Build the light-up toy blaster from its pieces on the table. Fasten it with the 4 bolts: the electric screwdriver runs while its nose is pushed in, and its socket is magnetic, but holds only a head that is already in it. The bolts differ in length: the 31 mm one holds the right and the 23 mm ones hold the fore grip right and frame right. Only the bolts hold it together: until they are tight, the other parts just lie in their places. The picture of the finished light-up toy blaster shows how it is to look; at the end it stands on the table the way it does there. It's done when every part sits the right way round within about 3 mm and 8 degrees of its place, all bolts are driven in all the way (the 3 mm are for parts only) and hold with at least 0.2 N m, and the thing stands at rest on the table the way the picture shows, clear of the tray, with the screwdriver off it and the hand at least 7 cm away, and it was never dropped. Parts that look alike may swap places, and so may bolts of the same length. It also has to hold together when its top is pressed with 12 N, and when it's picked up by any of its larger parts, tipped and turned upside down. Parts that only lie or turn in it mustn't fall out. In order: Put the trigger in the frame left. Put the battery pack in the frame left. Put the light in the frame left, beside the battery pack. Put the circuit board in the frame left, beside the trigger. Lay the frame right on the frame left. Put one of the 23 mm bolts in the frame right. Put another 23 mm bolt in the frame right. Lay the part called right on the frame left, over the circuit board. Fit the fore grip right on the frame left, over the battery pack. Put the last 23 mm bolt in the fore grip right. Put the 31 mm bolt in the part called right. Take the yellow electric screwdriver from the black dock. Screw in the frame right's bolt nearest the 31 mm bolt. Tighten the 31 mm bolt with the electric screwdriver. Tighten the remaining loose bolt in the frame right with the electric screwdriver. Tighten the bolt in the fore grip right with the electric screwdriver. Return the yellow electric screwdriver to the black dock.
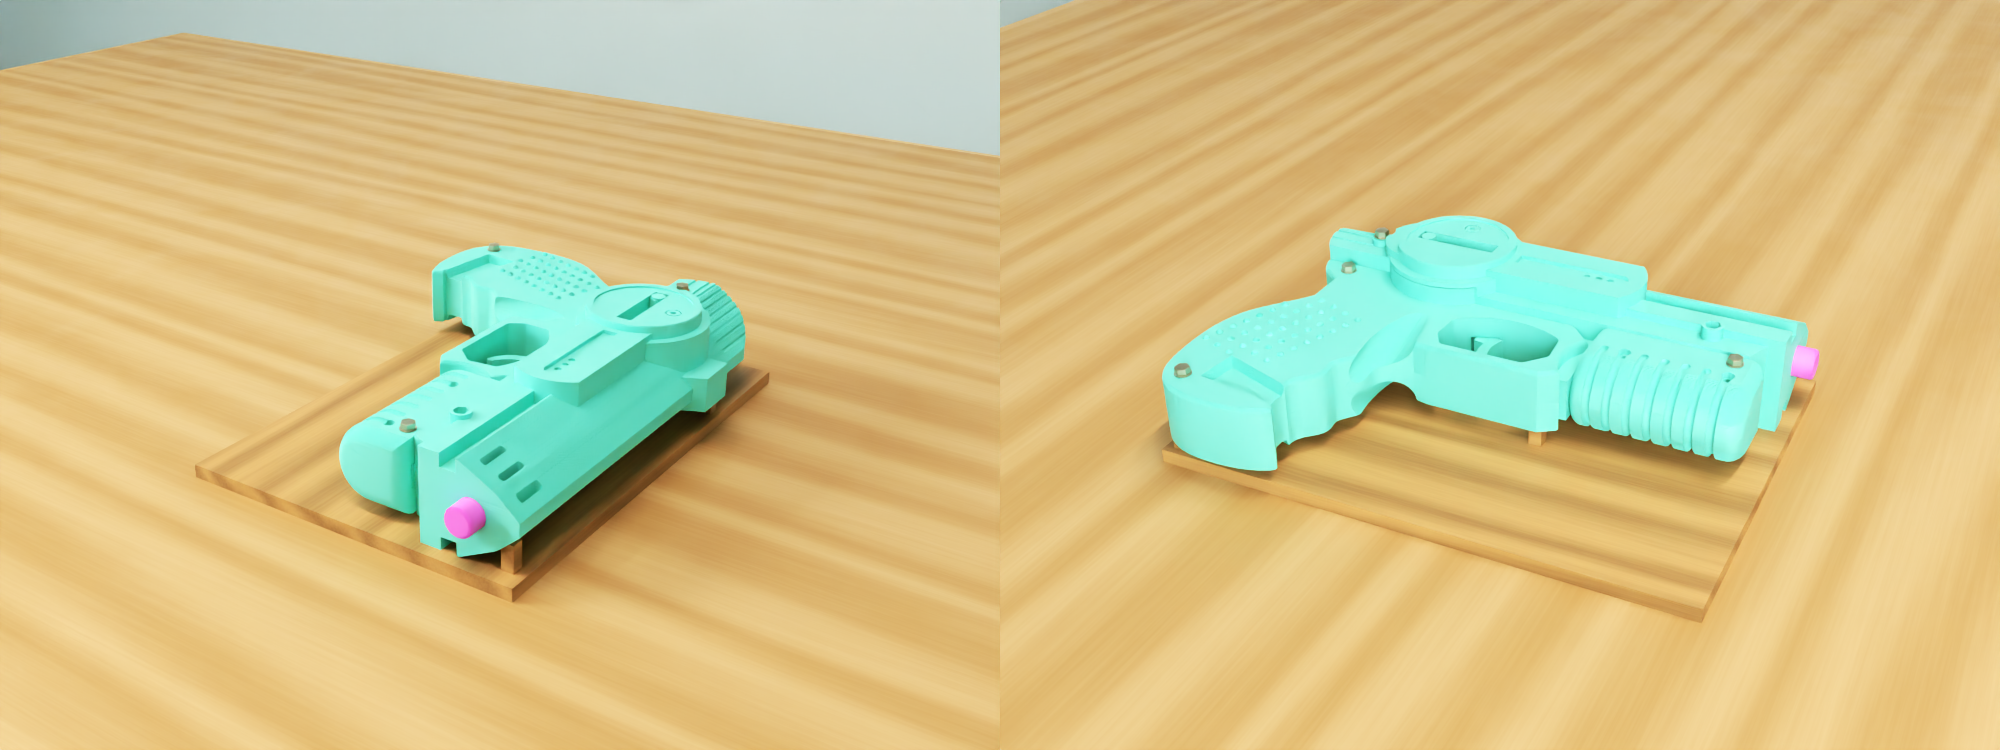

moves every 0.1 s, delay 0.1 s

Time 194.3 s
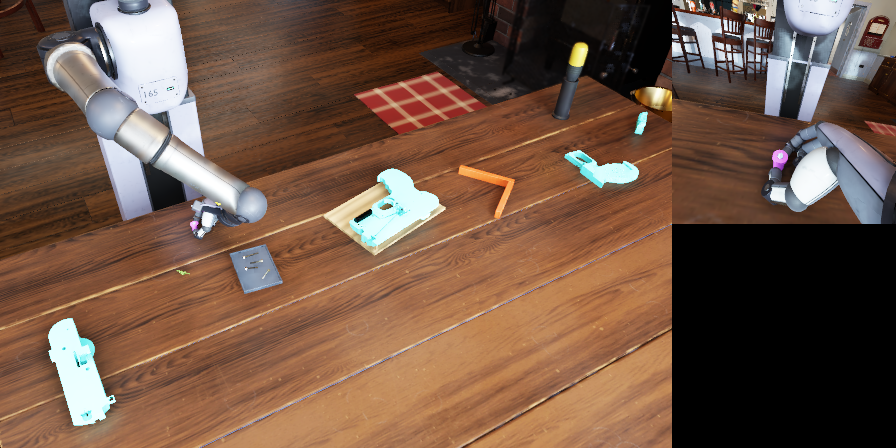C542 R425720495439579489479498598010t515521591i515552591m505537556r491535549e403642485

Rm500500505r500499504
Rr500500503
Rm500500502r500500502
hold
Rm500500501r500500501
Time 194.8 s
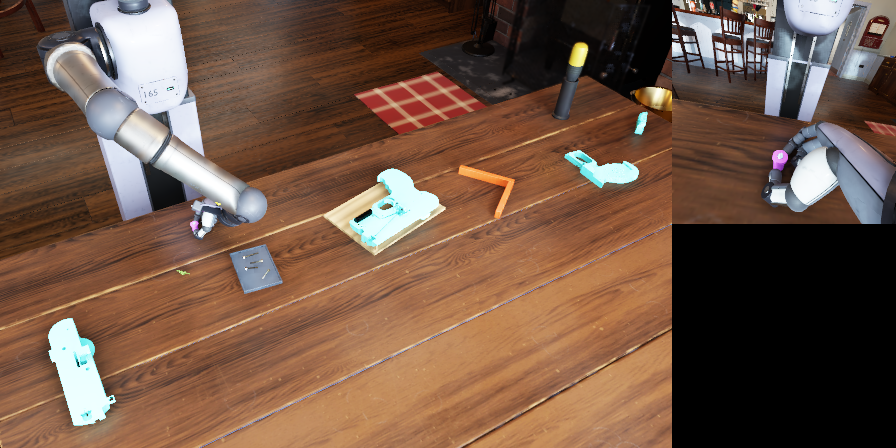C542 R425720495439579489479498598014t514521591i514558591m505537562r491534555e403642485

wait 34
R500498501t500498500i500502500
R500494501
R500489500500500499500t500499500
R500485500501500497500
R499483500501500494500
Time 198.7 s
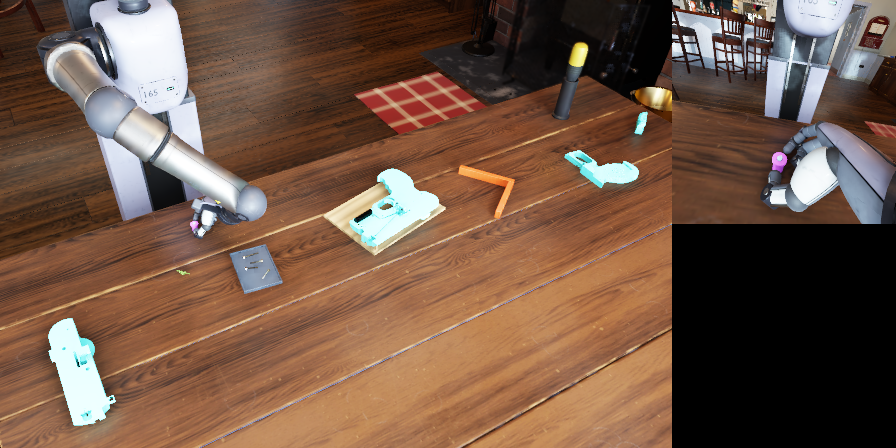C542 R425719495439579489479498598016t514519591i514559591m505537562r491534555e403641485

R499482500502500491500
R498482500502500488500
R499482501504500485500
R499482502505501482500e468484488
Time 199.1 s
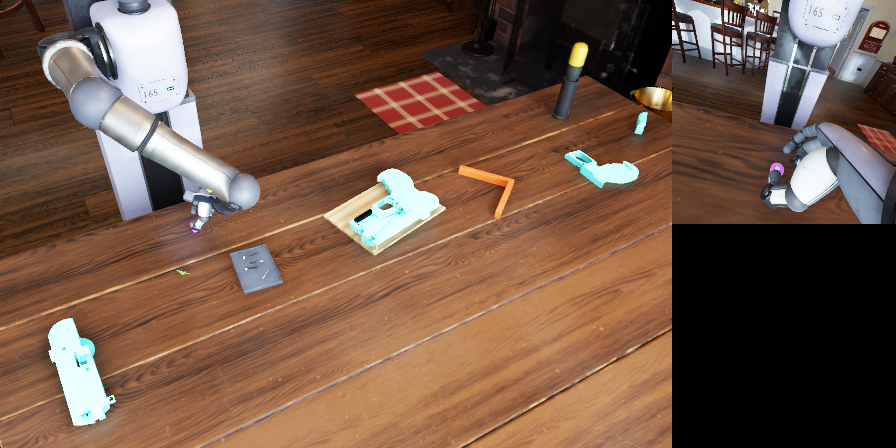C542 R425713495448585491479498598016t514520591i514560591m505537562r491534555e398634483

R501484503506501480500
R502486504507502480500
R504489505508502481500
R505492506510503481500
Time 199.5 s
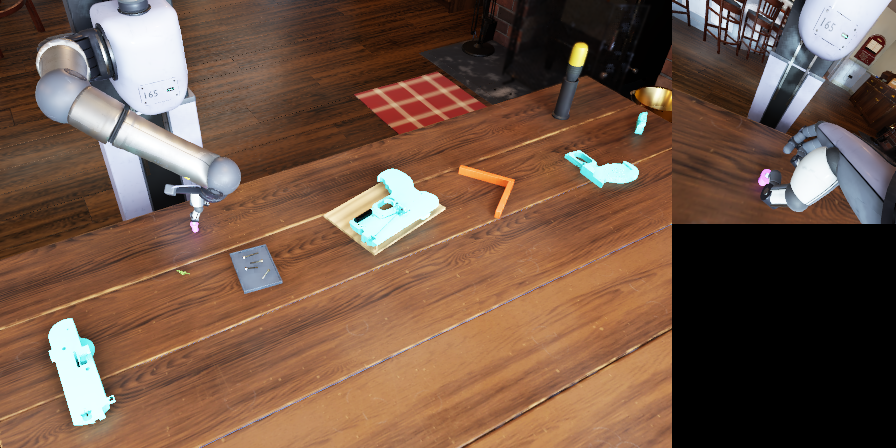C542 R426708496469595497479496598016t514520591i514560591m505537562r491534555e386629479

R506494507511503481500
R507496508511504482500
R508496509511504482500
R509497509511504482500
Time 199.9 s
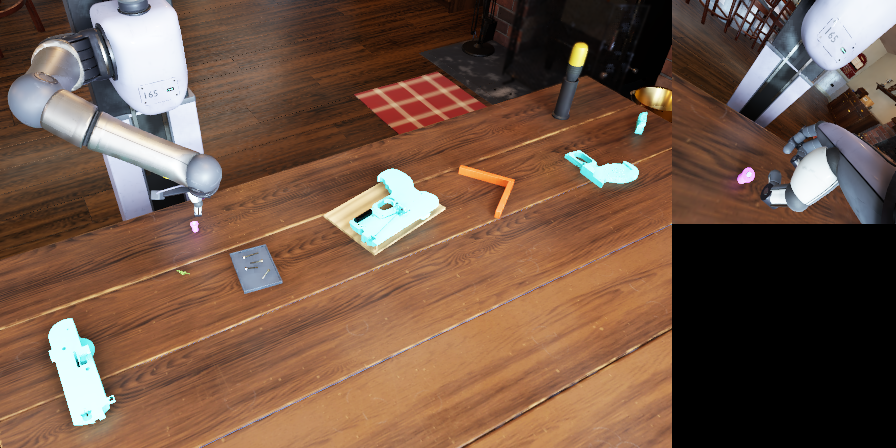C542 R429706498492599510481488598016t514520591i514560591m505537562r491534555e376630476

R509498509511503482500
R508498509511503482500
R508498509511503481500
R509497508511504481500
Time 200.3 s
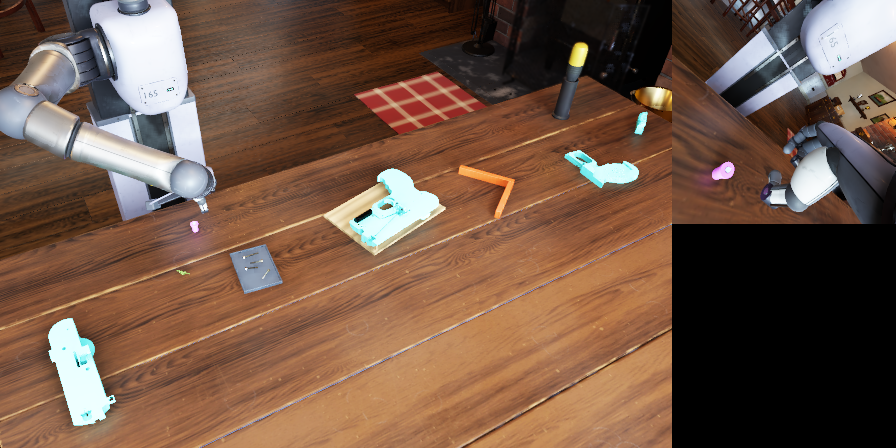C542 R433705502514596523482479596016t514520591i514560591m505537562r491534555e369635474

R508497509510504481500
R508498509510504481500
R508498510510504481500
R509499510509503481500
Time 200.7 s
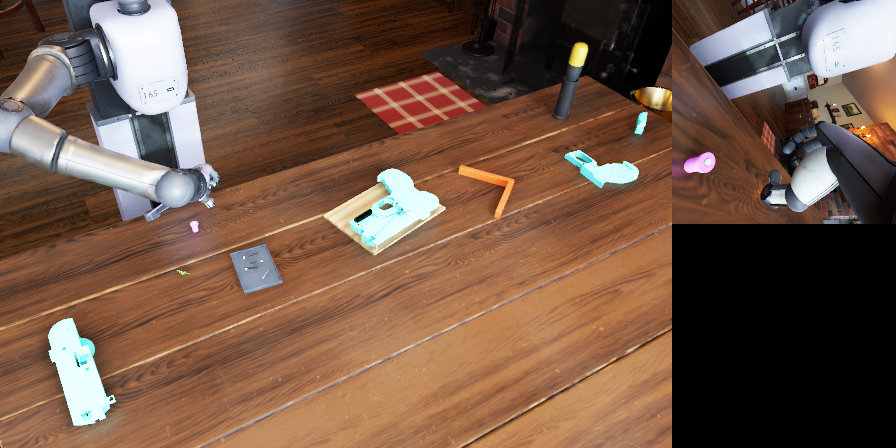C542 R437704505537586534480471594016t514520591i514560591m505537562r491534555e361641473

R508498509509503482500
R508499509508503484500
R506499507507503487500
R505499506505502489500
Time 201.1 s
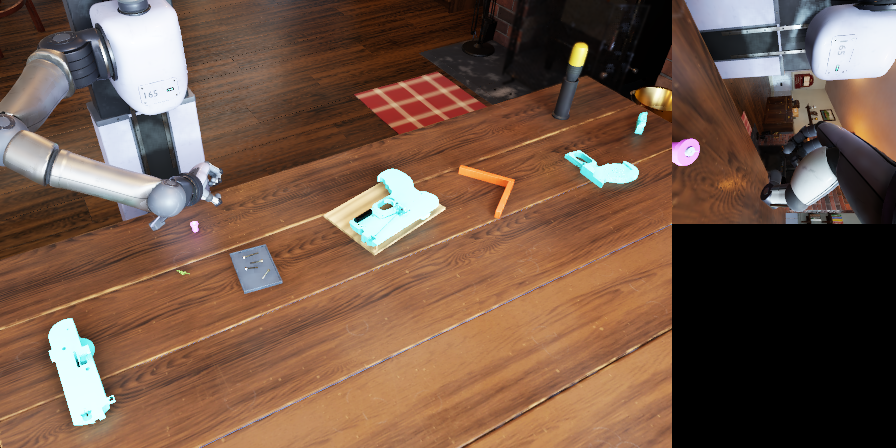C542 R441703509556572541477466591016t514520591i514560591m505537562r491534555e356649474

R504499505504501491500
R503500504503501494500
hold
hold
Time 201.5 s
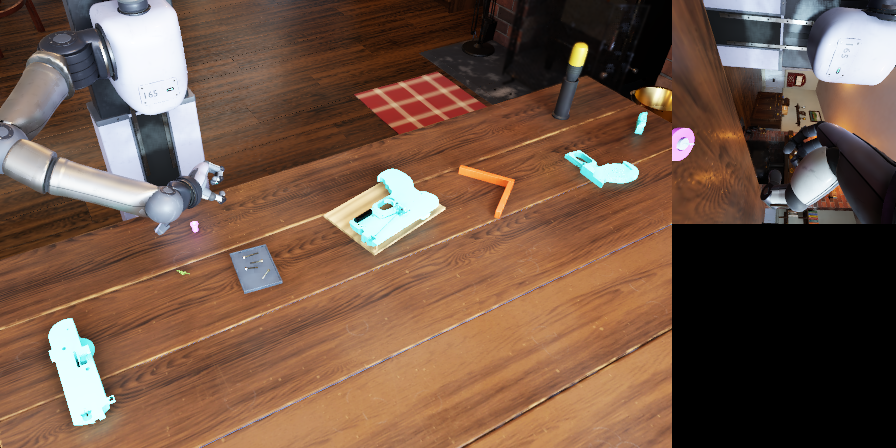C542 R443703510565562544474464589016t514520591i514560591m505537562r491534555e355653474

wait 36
R500499501
R500491501
R500481501
R501480501
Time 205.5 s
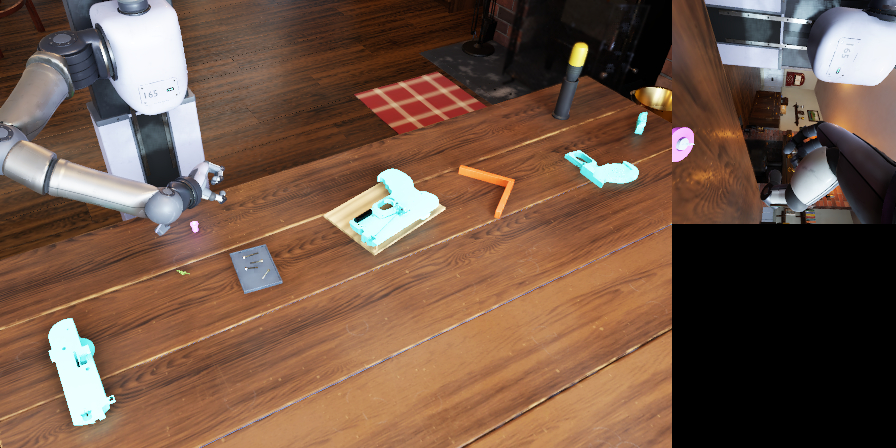C542 R443702510565561544474463589016t514520591i514560591m505537562r491534555e354653474

hold
hold
hold
R500499501
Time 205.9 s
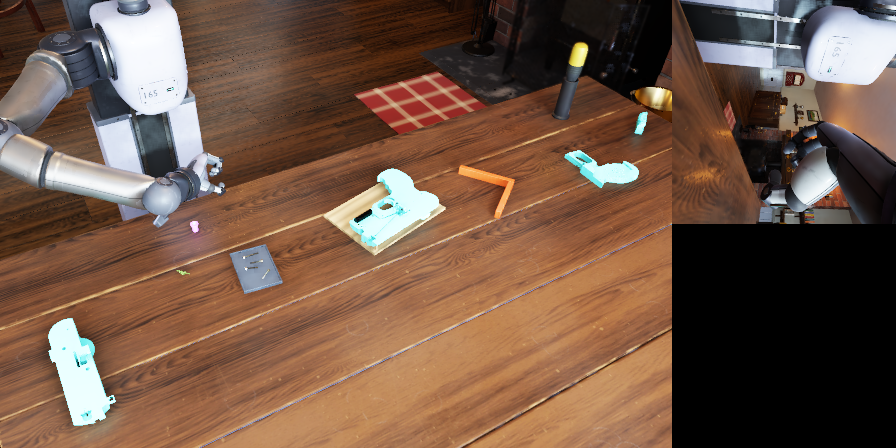C542 R443697511565561544474463589016t514520591i514560591m505537562r491534555e353651474

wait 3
B500502500
B500510500
B501523500
B501536500
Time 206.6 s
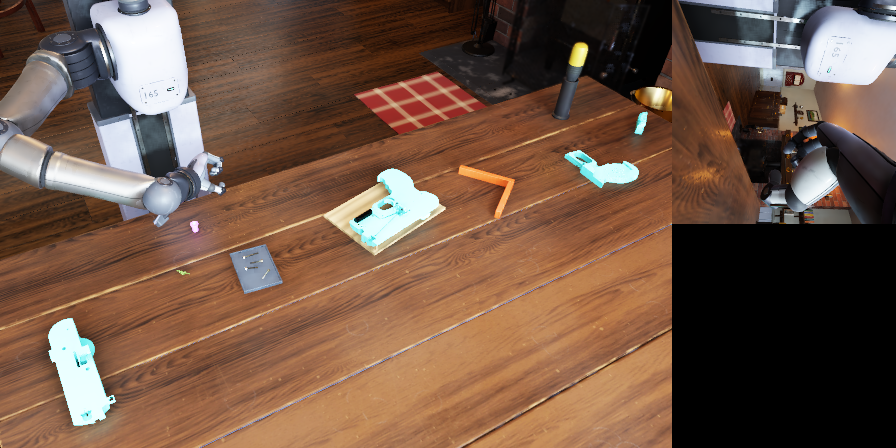C542 R444697511566561544474463589016t514520591i514560591m505537562r491534555e355650475

B502547500
B502556500
B502561500
B502563500
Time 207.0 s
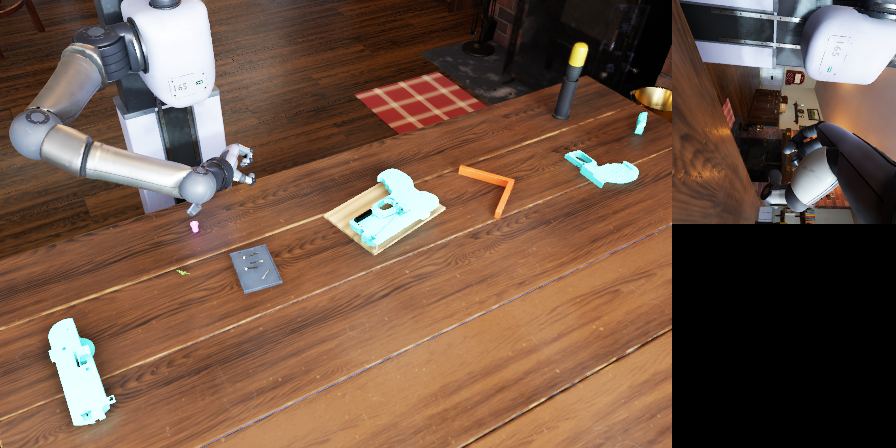C542 R461697520566561544474463589016t514520591i514560591m505537562r491534555e372650484

B502562500
B502558500
B502551500
B502541500
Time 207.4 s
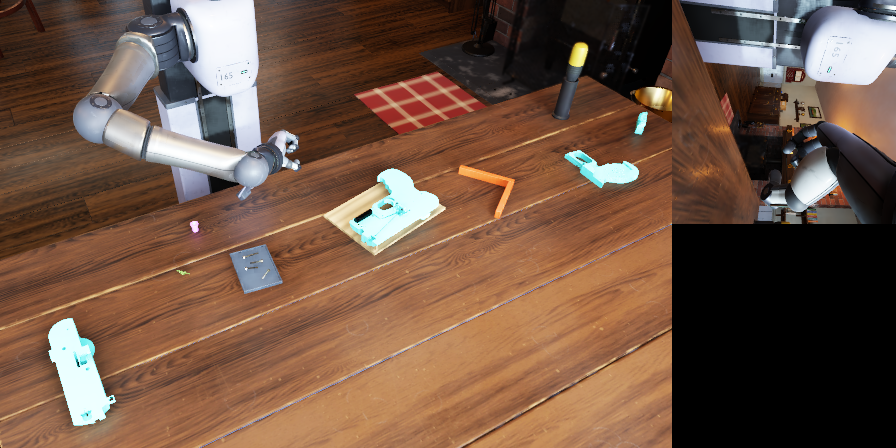C542 R485697533565562544474463589016t514520591i514560591m505537562r491534555e395650496

B501529500
B500515500
hold
hold
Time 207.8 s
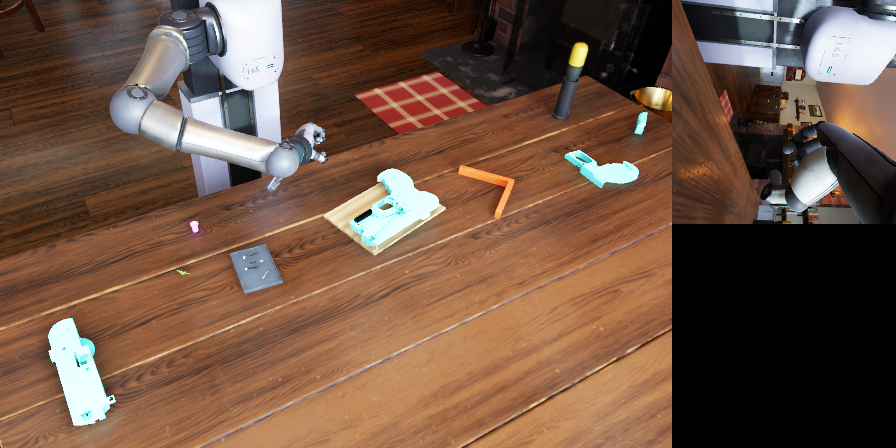C542 R497697539565562544474463589016t514520591i514560591m505537562r491534555e406650503

hold
hold
hold
hold
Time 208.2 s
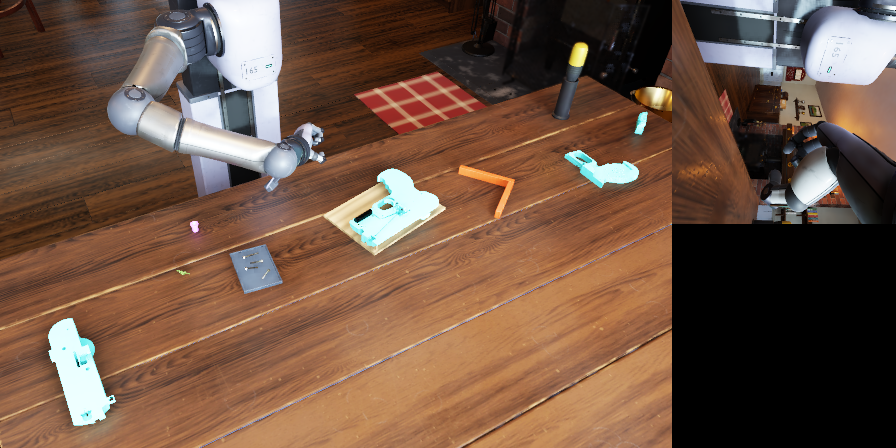C542 R496697539566561544474463589016t514520591i514560591m505537562r491534555e406650503

hold
hold
R501500501
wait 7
R497499498500503502500
